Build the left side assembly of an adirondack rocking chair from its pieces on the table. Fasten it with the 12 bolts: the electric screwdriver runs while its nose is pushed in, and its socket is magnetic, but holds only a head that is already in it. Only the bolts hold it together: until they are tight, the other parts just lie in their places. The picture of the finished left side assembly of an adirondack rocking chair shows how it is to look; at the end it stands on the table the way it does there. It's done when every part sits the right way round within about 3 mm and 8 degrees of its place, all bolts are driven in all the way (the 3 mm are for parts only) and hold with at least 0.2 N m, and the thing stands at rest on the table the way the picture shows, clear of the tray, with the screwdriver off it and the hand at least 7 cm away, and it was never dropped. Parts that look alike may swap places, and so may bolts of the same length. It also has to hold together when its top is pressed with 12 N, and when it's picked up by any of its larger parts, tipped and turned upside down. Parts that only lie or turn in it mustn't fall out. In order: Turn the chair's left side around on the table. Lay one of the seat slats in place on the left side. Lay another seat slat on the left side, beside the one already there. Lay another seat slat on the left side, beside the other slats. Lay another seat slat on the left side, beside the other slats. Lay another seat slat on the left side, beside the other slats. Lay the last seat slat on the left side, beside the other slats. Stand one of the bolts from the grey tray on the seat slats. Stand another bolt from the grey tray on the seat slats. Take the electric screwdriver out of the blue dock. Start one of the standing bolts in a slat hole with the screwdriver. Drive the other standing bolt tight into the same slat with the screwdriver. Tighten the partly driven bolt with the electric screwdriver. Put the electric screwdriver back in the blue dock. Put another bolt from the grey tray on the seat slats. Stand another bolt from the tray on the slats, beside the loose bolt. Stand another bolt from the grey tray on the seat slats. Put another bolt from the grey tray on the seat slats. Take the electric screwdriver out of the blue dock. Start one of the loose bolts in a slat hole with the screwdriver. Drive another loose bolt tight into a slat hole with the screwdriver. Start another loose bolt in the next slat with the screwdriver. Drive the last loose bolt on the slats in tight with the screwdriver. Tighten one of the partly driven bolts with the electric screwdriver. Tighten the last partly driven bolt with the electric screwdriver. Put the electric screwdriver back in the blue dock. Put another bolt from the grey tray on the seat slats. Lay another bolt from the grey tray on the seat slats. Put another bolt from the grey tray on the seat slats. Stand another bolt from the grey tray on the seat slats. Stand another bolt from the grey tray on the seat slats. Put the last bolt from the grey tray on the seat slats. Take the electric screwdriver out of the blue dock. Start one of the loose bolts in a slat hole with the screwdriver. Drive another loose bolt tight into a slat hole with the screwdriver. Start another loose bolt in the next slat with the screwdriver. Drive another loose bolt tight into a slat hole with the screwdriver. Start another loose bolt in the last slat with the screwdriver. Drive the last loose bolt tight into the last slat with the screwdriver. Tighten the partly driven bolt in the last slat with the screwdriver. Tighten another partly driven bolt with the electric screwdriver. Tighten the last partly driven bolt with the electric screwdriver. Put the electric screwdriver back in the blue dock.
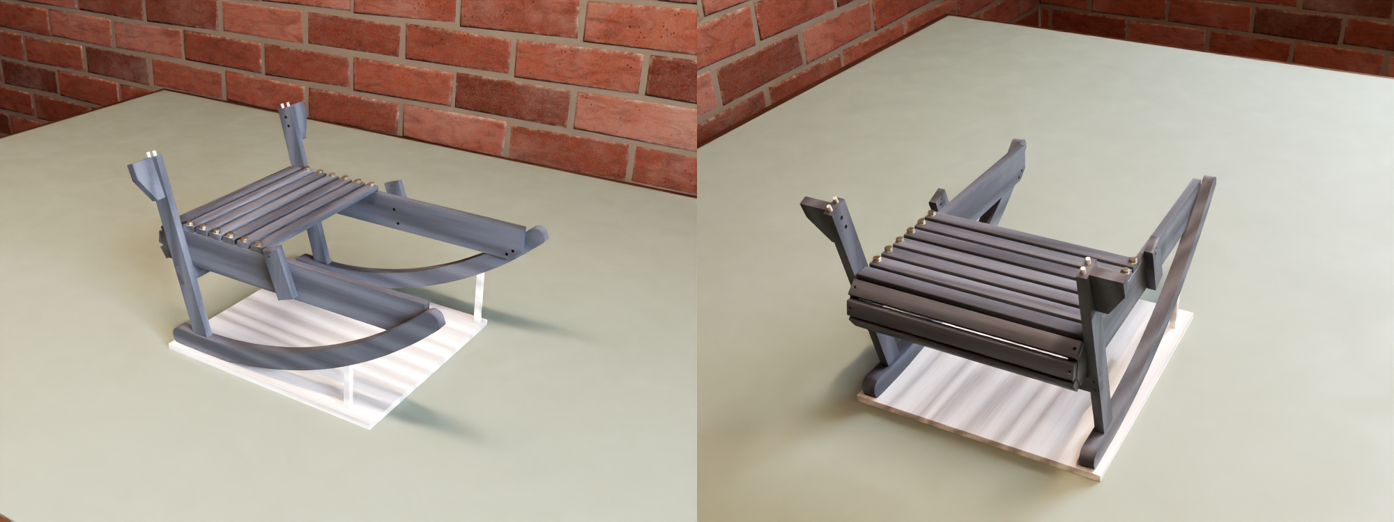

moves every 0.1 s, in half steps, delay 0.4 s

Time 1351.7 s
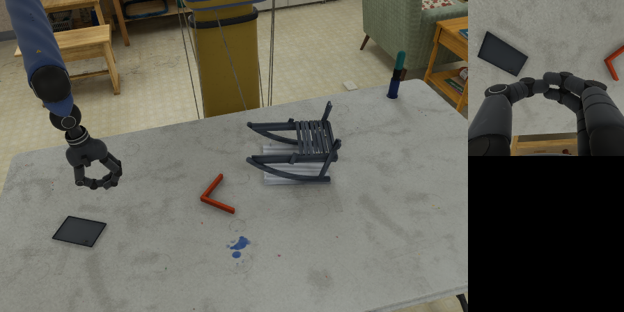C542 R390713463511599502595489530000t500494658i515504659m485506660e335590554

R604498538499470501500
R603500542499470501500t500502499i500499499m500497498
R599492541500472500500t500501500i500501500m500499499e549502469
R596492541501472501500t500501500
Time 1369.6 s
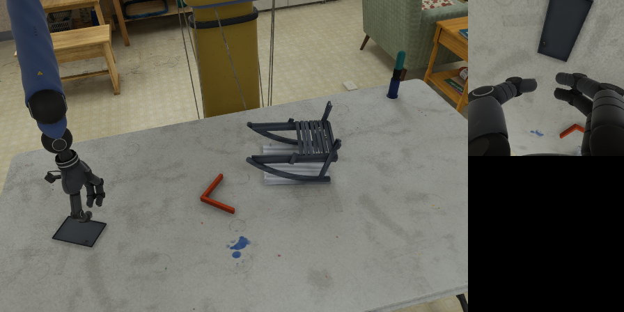C542 R376727449509599490504510599030t500473659i515525660m485526660e341586549

R484534496497504500500
R490520499
hold
R501498501
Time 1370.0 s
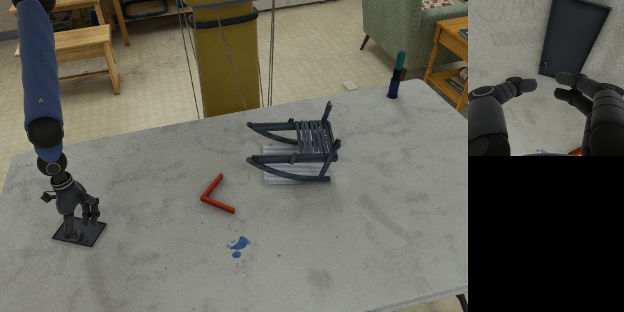C542 R367747446509599489510511599030t500473659i515525660m485526660e347598547

R501496501
hold
hold
hold
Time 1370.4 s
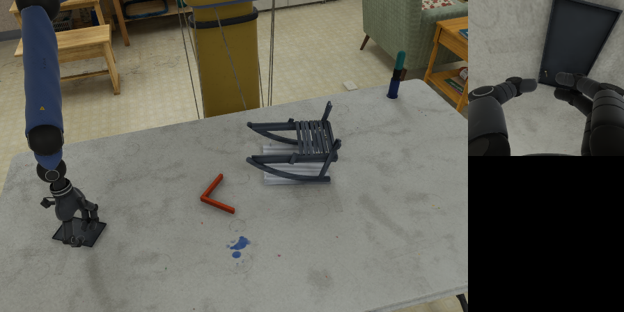C542 R364751445509599488511511599030t500473659i515525660m485526660e349603547

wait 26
R499498504504500501500
R496500507513500504500
R496502510520498505500
R496502510524496506500
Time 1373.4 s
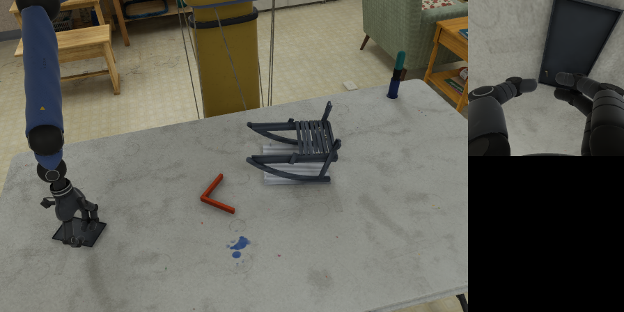C542 R365751445509599487511512599030t500473659i515525660m485526660e349603547

R495504511526498508500
R495504511523498508500e647572458
R493504513520498508500e648582472
R496502510517498505500
